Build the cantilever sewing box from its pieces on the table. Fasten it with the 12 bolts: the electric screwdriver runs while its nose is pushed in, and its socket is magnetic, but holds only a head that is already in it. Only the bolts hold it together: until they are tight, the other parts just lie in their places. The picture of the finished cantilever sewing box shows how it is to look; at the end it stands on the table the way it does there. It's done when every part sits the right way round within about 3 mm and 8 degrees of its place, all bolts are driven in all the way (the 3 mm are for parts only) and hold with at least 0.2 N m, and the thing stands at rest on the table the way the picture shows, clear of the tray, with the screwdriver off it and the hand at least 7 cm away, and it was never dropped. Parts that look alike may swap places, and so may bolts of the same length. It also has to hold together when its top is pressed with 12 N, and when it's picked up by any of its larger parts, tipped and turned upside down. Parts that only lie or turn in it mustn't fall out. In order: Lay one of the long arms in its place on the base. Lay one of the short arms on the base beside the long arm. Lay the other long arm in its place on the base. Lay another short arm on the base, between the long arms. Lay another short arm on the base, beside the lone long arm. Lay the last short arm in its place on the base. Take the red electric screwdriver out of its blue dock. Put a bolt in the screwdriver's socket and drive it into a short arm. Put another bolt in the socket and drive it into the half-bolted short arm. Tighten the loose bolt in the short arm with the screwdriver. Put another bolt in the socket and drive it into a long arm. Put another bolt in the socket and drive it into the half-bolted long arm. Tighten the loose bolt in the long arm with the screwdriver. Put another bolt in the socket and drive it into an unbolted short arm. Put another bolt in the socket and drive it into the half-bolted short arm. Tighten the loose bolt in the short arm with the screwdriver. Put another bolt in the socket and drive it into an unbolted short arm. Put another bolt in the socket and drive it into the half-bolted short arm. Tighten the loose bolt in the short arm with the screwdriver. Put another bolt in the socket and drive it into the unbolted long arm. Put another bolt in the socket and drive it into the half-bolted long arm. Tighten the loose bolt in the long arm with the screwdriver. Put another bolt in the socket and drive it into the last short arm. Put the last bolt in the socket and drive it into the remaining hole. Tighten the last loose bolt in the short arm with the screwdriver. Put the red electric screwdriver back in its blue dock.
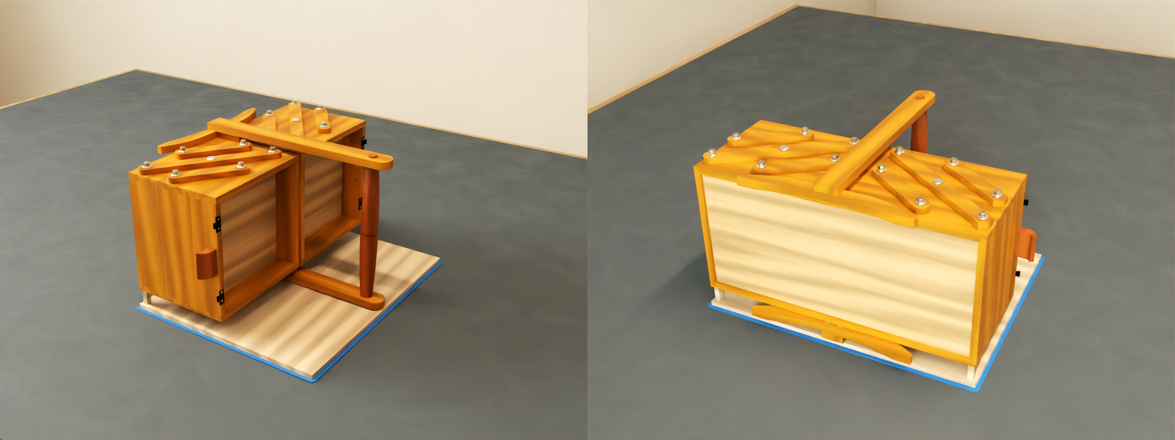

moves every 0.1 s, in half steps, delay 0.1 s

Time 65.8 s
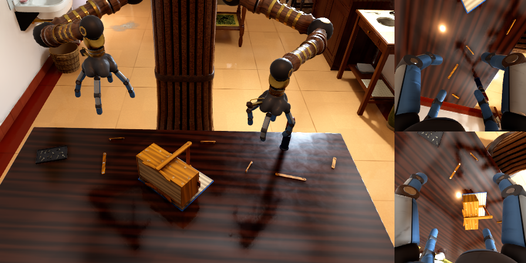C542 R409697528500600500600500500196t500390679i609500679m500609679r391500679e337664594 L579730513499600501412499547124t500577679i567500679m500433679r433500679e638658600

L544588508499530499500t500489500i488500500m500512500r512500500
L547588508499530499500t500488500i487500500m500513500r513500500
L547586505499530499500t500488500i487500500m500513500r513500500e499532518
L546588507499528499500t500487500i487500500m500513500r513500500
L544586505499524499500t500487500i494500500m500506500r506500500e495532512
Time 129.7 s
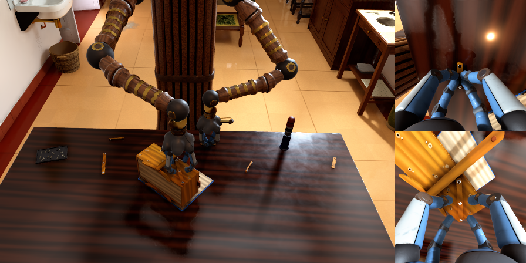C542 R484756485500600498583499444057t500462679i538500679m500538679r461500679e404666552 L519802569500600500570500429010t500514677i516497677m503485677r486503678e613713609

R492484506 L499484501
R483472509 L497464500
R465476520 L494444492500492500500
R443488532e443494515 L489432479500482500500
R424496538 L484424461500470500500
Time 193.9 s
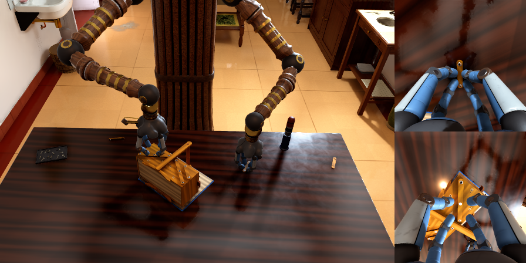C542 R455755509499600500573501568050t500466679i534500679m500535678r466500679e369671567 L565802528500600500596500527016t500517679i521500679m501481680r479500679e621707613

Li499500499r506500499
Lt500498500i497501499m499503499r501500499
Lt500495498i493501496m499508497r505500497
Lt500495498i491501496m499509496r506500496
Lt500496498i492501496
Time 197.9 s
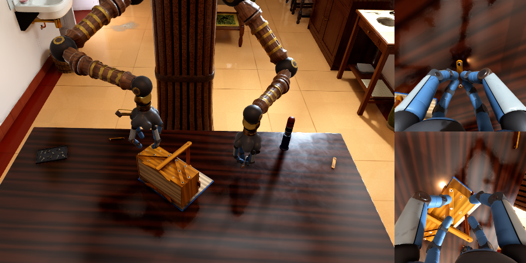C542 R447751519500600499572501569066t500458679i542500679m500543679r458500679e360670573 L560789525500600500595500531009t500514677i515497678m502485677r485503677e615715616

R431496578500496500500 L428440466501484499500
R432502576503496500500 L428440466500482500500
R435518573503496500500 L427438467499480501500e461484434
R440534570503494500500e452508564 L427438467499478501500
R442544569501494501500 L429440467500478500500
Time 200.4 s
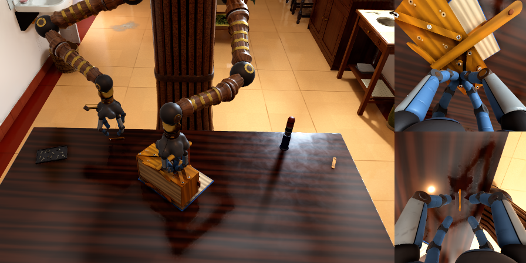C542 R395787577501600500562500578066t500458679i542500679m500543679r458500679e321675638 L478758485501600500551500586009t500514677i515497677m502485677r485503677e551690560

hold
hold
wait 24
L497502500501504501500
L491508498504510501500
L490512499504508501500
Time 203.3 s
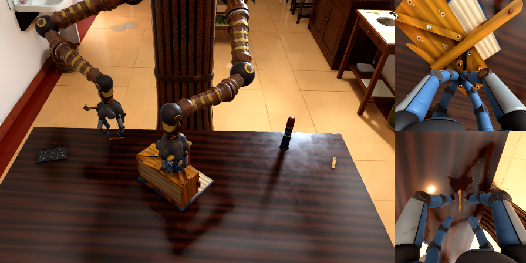C542 R395787577501600500562500578066t500458679i542500679m500543679r458500679e321675638 L478759485500600501554499584009t500514677i515497677m502485677r485503677e551691560

L494510500503504500500
L499506501
hold
hold
hold
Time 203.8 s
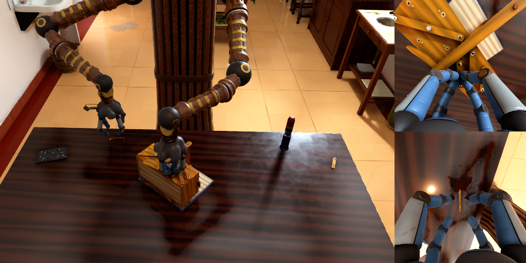C542 R395787577501600500562500578066t500458679i542500679m500543679r458500679e321675638 L476761485500600503556497583009t500514677i515497677m502485677r485503677e548690559

hold
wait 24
L503500503
L503502503
L503502503
L503502503
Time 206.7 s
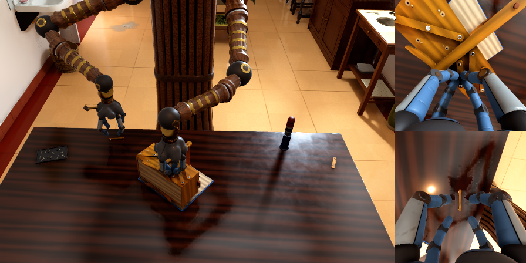C542 R395787577501600500562500578066t500458679i542500679m500543679r458500679e321675638 L476762485500600503556497583009t500514677i515497677m502485677r485503677e548690559

L503502503
hold
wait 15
Lt500496498i492503495m498508495r507497496
Lt500501500i498503498m498502498r502497499
Lt500506501i504503500m498495500r496497501
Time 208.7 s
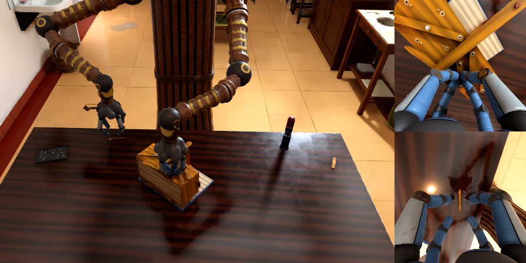C542 R395787577501600500562500578066t500458679i542500679m500543679r458500679e321675638 L476762485500600503556497583009t500514677i515497677m502485677r485503677e548690559

Lt500508502i507503502m498492502r493497502
Lt500508502i508503502m498492502r493497502
Lt500503501
Li502500501m499498501
Lm500498501
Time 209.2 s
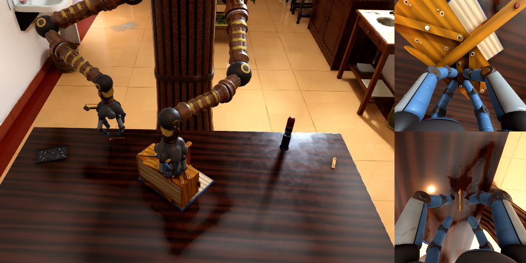C542 R395787577501600500562500578066t500458679i542500679m500543679r458500679e321675638 L476762485500600503556497583023t500522679i523500679m500479678r478500679e548690559

Lt500501500i499500500
L501496501
L503494503m500497501
L503492503
L501488501m500497502
L500484503m500500501
L502482504t500505500i505500500m500496500r495500500
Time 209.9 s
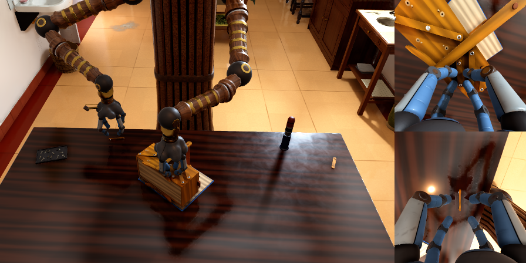C542 R395787577501600500562500578066t500458679i542500679m500543679r458500679e321675638 L476761485500600503556497583027t500523679i523500679m500476679r477500679e548690559

L503482503t500507500i507500500m500494499r493500500
L503482503t500504500i504500500m500497499r496500500
L503482503t500507500i507500500m500493500r493500500
L501484501t500509500i510500500m500491500r491500500
Li509500500
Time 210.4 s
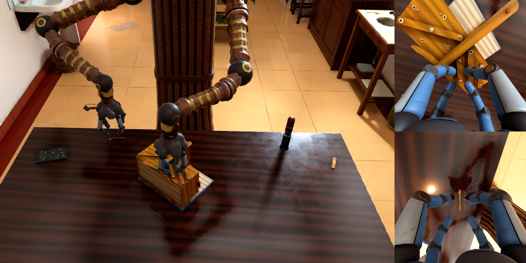C542 R395787577501600500562500578066t500458679i542500679m500543679r458500679e321675638 L476757485500600503556498583039t500529679i529500679m500471679r471500679e549689559

hold
hold
Lr499500500
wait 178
R501502501
R504514504
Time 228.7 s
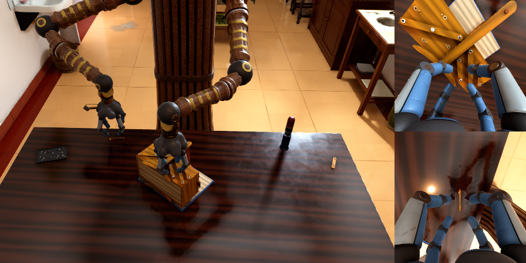C542 R395787577501600500562500578066t500458679i542500679m500543679r458500679e321675638 L476756485500600503556497583055t500537679i538500679m500463679r463500679e549688558

R506528508
R507538510
R507542510
R506540511
R505534510
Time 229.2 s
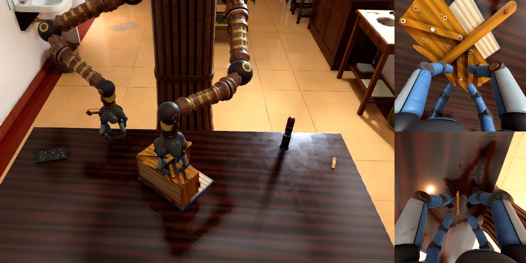C542 R396796579501600500562499578066t500458679i542500679m500543679r458500679e323680638 L476756485500600503556497583055t500537679i538500679m500463679r463500679e549688558

R502524507500502503500
R502516504
R503508506500500500500 L503498503
R502500507
R500496508
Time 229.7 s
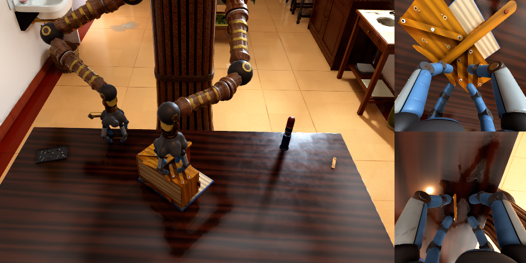C542 R396802580500600501563500578066t500458679i542500679m500543679r458500679e324684638 L476756485500600503556497583055t500537679i538500679m500463679r463500679e549688558

R500496508
R500496508
R500496508
R502496507
R502494507
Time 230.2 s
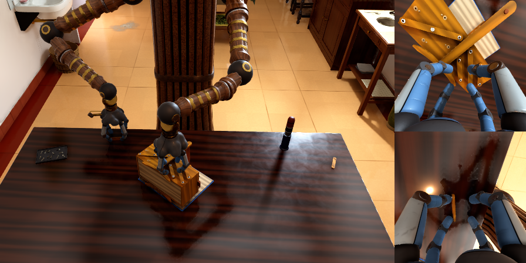C542 R396801582500600500563500578066t500458679i542500679m500543679r458500679e324683640 L476756485500600503556497583055t500537679i538500679m500463679r463500679e549688558

R500494508
R500494508
R503492506
R503488503
R501484496
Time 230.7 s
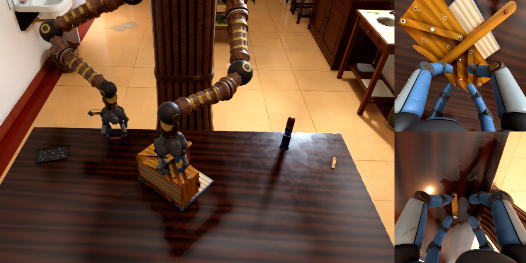C542 R396800583500600500563500578066t500458679i542500679m500543679r458500679e323682641 L476756485500600503556497583055t500537679i538500679m500463679r463500679e549688558

R501484490e501498493
R502486486
R504488484
R502492489
hold
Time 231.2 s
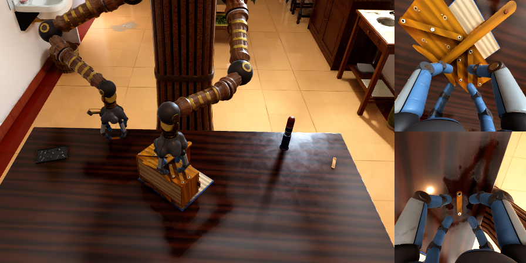C542 R396796580500600500563500578066t500458679i542500679m500543679r458500679e323681639 L476756485500600503556497583055t500537679i538500679m500463679r463500679e549688558

hold
hold
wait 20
R501504501
R496516502
R493524502
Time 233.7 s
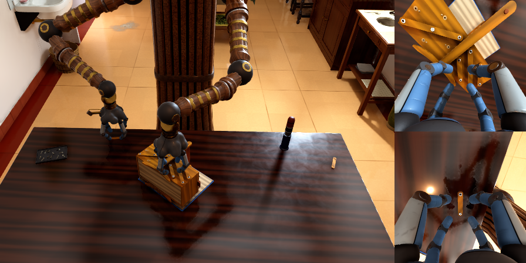C542 R396797579500600500563500578066t500458679i542500679m500543679r458500679e323681638 L476756485500600503556497583055t500537679i538500679m500463679r463500679e549688558

R494522503
R500514503
R503504503
hold
hold
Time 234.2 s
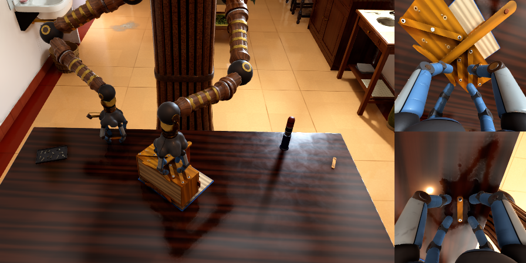C542 R395802579500600500562500578066t500458679i542500679m500543679r458500679e324683639 L476756485500600503556497583055t500537679i538500679m500463679r463500679e549688558

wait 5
R501500501
hold
Ri499500500r501500500
Rt500504500i495500500m500496500r505500500
hold
Rt500504500i495500500m500496500r505500500
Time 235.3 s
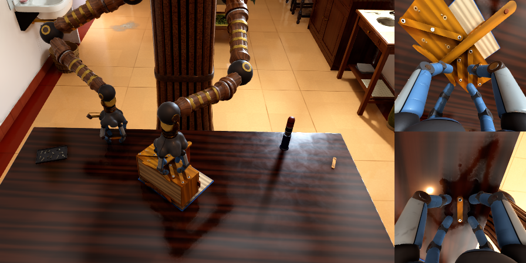C542 R395802579500600500562500578064t500458679i541500679m500542679r459500679e324683639 L476756485500600503556497583055t500537679i538500679m500463679r463500679e549688558

Rt500504500i495500500m500496500r505500500
Rt500504500i495500500m500496500r505500500
Rt500504500i495500500m500496500r505500500
Rt500504500i495500500m500496500r505500500
Rt500504500i495500500m500496500r505500500
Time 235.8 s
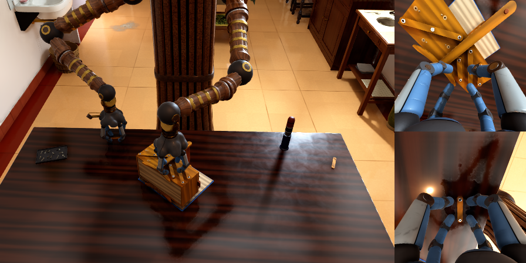C542 R395802579500600500562500578051t500465679i533500679m500536679r467500679e324683639 L476756485500600503556497583055t500537679i538500679m500463679r463500679e549688558

Rt500504500i495500500m500496500r505500500
Rt500504500i495500500m500496500r505500500
Rt500504500i495500500m500495500r505500500
Rt500504500i495500500m500495500r505500500
Rt500504500i494500500m500495500r505500500
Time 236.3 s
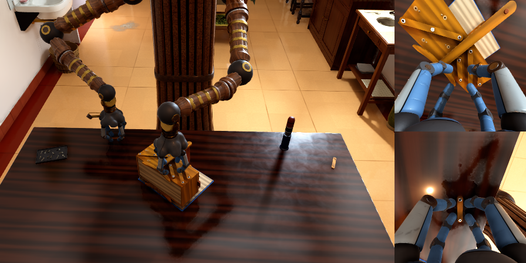C542 R395802579500600500562500578038t500472679i526500679m500530679r474500679e324683639 L476756485500600503556497583055t500537679i538500679m500463679r463500679e549688558

Rt500504500i494500500m500495500r506500500
Rt500504500i494500499m500495500r506500499
Rt500504500i494500499m500495500r506500499
Rt500504500i494500500m500495500r503500500
Rt500504500i500499500m500495500r499500500
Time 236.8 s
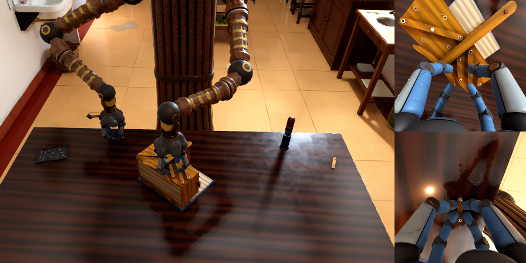C542 R395802579500600500563500578025t500478679i518500679m500522679r481500679e324683639 L476756485500600503556497583055t500537679i538500679m500463679r463500679e549688558

R501500501t500504501m500495500r499500500
Rt500505500m500494499
Rt500505500m500494500
Rt500507499m500493499
Rt500507499m500493499
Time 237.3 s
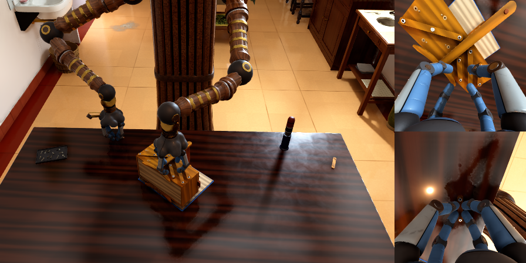C542 R395802579500600500562500578014t500484680i518500679m500517680r481500679e324683639 L476756485500600503556497583055t500537679i538500679m500463679r463500679e549688558

Rt500507499m499491498
Rt500504498i497500499m499493497r503500499
Rt500506495i492500496m499489493r508500496
R502502504t500509494i488500494m498485491r512500494
Rt500510494i488499493m498485491
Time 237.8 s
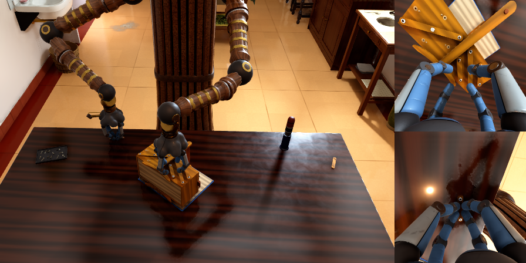C542 R395801579500600500562500578009t500486680i517501679m503514680r484499678e324683639 L476756485500600503556497583055t500537679i538500679m500463679r463500679e548688558

R501500501499500499500
hold
R503502503
hold
Rr509503495
hold
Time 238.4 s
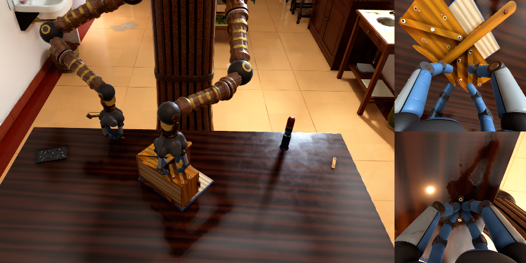C542 R395801579501600500562500578007t500487679i517502678m503514680r485497678e324683639 L476756485500600503556497583055t500537679i538500679m500463679r463500679e549688558

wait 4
Re498372343
hold
L503500500
hold
R502500504500500500500
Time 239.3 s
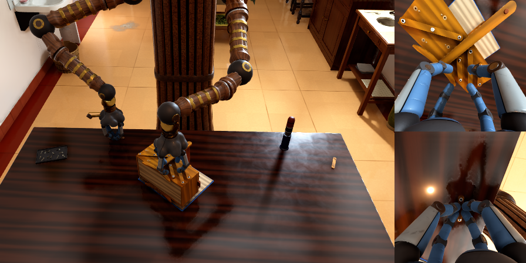C542 R395801579500600500562500578006t500488679i517502678m503513679r485497677e323667620 L476756484500600503556497583055t500537679i538500679m500463679r463500679e548688558

hold
hold
hold
hold
hold
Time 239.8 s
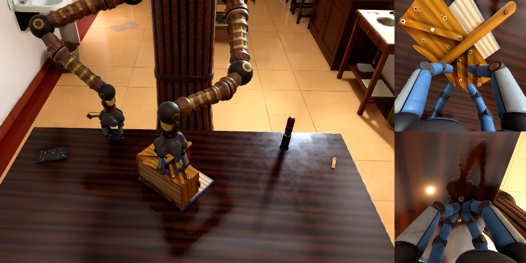C542 R395801579500600499562500578006t500488679i517502678m503513679r485497677e323667620 L476756485500600503556497583055t500537679i538500679m500463679r463500679e549688558

hold
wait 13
R502496504 L504494504t500502500i501500500m500498500r498500500
R503482503e495506517 L512482505499498501500
R504462498e491508530 L524474506499494501500t500501500
R514446488 L550482514500488500500e540504504
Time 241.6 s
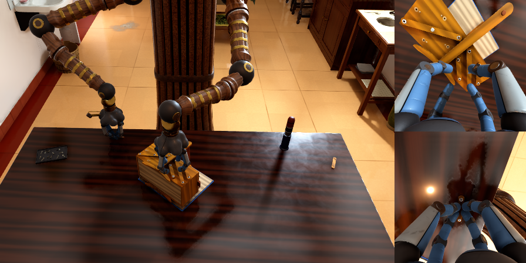C542 R395799579500600500562500578006t500488679i517502678m503513679r485497677e323667622 L478753485500600502555498583058t500539679i538500679m500461679r461500679e550688558

R523438475500502500500 L573496518501482499500
R537438458 L590504521500478500500
R546440444501504501500 L599506523500474500500
R551440439501504501500 L604506526501470499500e572530534
R551440439500504500500 L603504524501468499500
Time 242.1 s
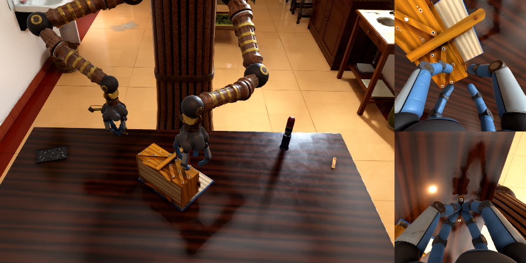C542 R404782568500600500564500577006t500488679i517502678m503513679r485497677e324662616 L500753490500600502537499593058t500539679i538500679m500461679r461500679e568695565

R550440440500506500500 L603502524501466499500
R549438441500506500500 L601502526501466499500e558526540
R550440440500504500500 L603502524500464497500e560516539
R553440440500504500500 L603504524500462497500e567502537
R553440440500506500500 L600506524501462499500e575486534
